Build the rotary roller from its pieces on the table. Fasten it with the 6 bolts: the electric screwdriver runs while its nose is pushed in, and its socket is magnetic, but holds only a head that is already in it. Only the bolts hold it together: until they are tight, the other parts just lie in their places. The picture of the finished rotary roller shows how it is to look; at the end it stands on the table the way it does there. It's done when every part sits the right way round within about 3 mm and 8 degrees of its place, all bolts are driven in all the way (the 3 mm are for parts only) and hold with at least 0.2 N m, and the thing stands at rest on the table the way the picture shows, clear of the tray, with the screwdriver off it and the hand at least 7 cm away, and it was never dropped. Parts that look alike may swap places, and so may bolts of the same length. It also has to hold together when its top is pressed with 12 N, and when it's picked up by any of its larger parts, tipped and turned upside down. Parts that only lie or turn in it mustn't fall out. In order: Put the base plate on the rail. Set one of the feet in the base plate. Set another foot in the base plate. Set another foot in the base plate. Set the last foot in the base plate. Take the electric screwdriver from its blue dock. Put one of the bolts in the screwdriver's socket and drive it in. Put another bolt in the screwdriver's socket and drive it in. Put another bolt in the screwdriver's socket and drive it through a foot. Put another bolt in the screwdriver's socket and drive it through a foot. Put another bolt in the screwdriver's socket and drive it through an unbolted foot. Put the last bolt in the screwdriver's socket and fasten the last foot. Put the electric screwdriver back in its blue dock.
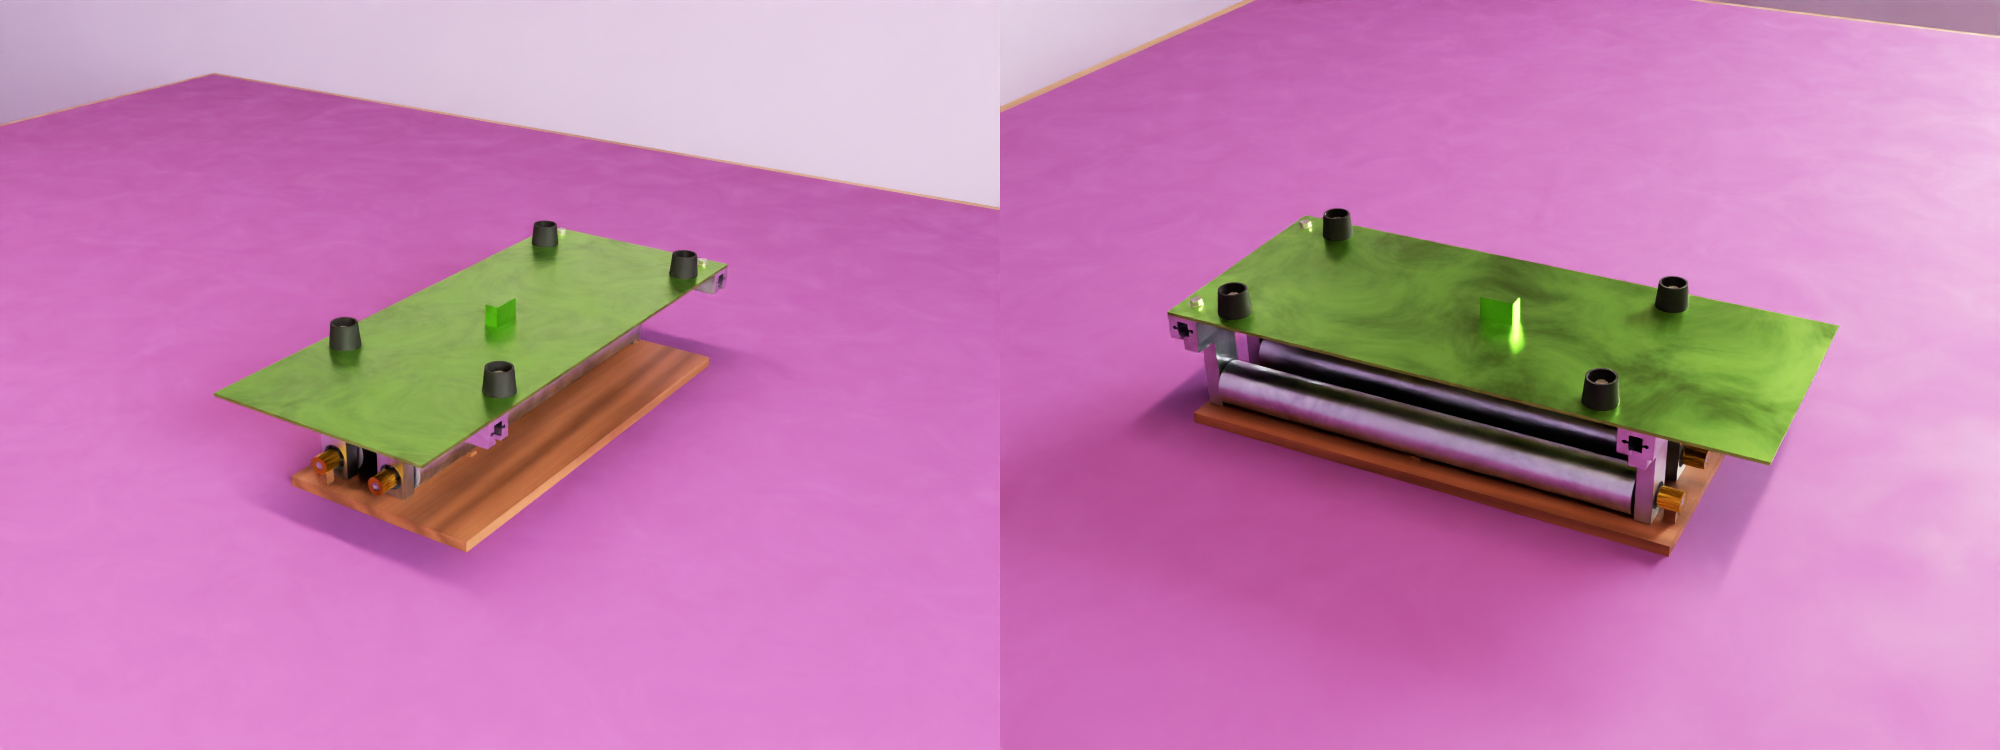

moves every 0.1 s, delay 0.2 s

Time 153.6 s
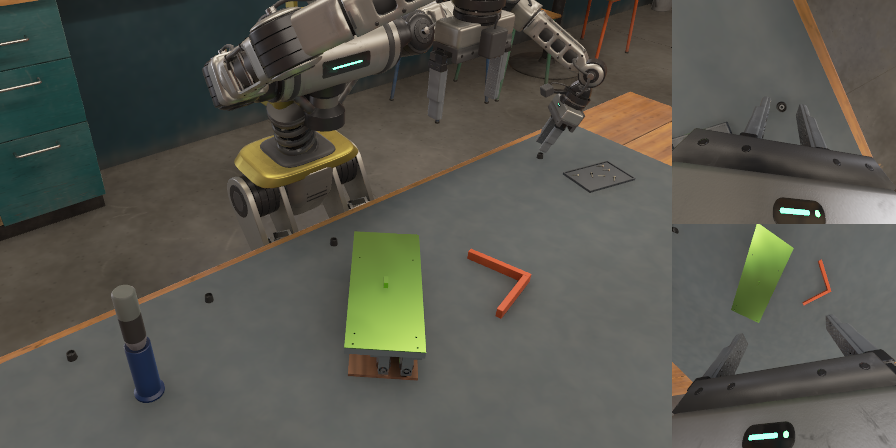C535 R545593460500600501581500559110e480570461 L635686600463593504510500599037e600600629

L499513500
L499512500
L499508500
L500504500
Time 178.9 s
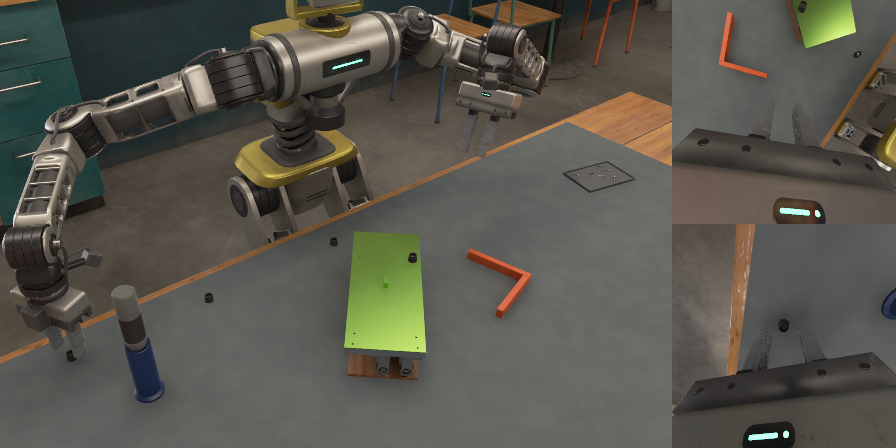C535 R386690430500600500591500459038e380625502 L567644515478592469419500558025e610631584

R500504500
hold
hold
R500500500500500501462
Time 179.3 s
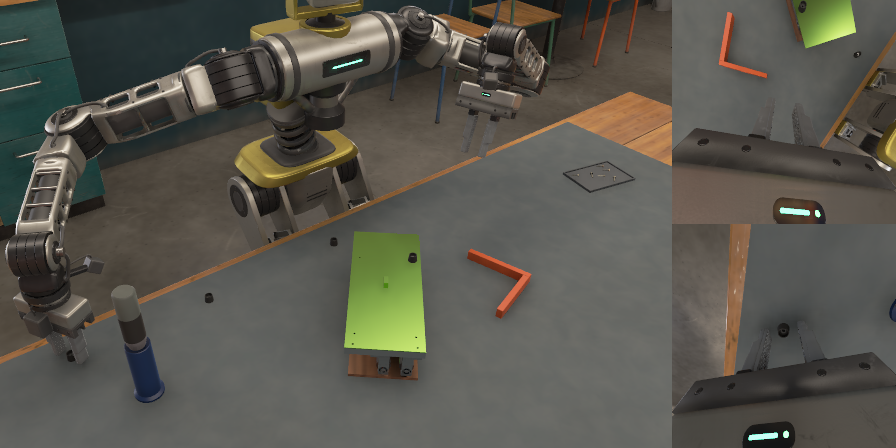C535 R386693430500600500591500459038e381625501 L567644515478592469419500558025e610631584

hold
hold
hold
hold
hold
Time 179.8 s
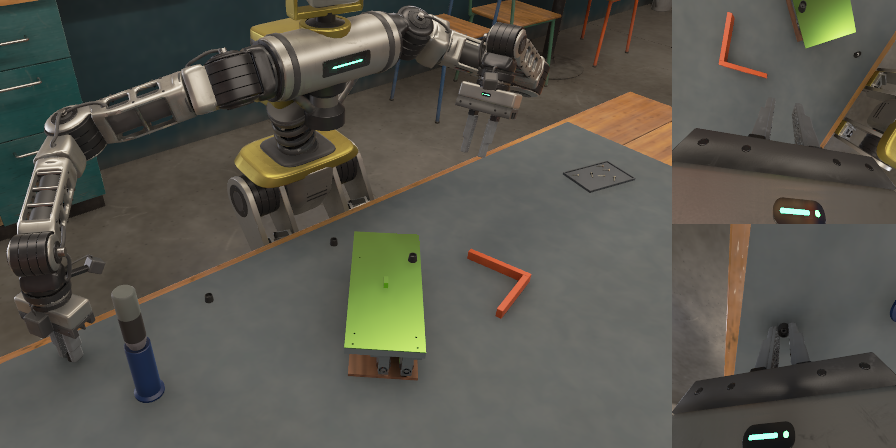C535 R386693430499600500591500459015e381625501 L567644515478592469419500558025e610631584

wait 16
R500498500
R500495500
R501490501
R503483502e499501505
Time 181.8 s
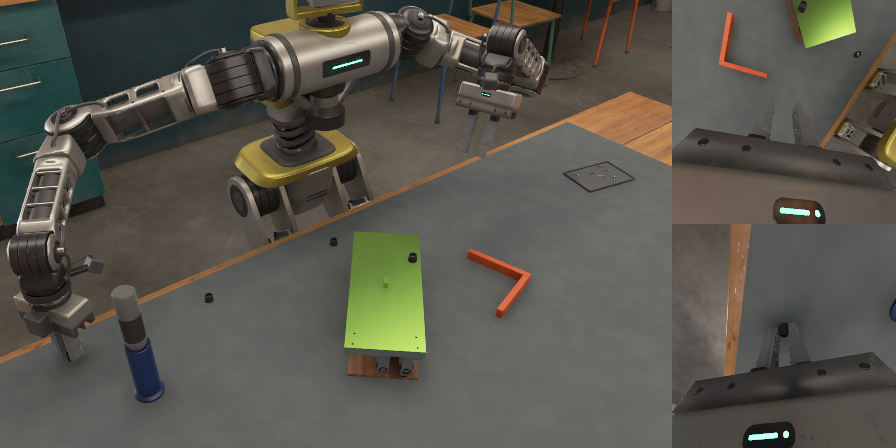C535 R386692430499600500591500459014e381625501 L567644515478592469419500558025e610631584

R509478505500501500500
R517474509500502500500
R526474513500503500500
R535476517500504500500e499502509
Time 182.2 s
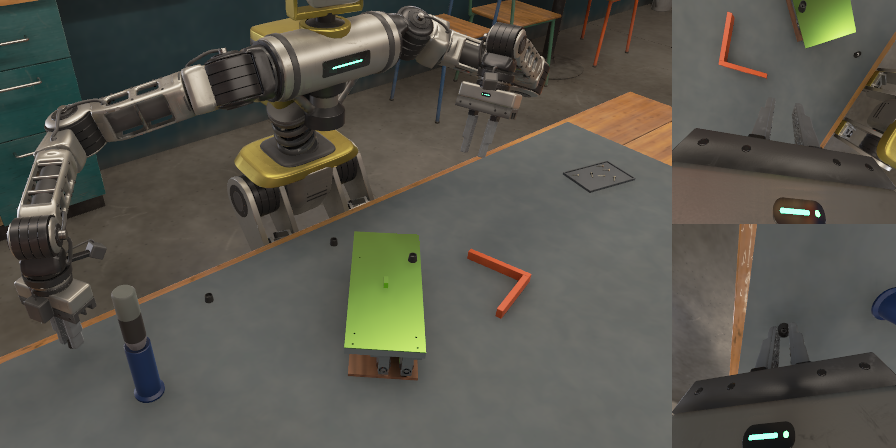C535 R388685432499600500591500458014e380625503 L567644515478592469419500558025e610631584

R542478519501505499500
R545480518501506499500e500502499
R547482516501506500500
R548482513500506500500
